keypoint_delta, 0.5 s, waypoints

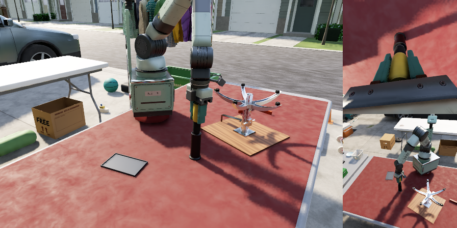R 102 376 836, 0 100 0, 52 0 -86, 34. Camera 548, 0 40 92, 100 -1 0

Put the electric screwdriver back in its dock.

R499500500488500520512500480
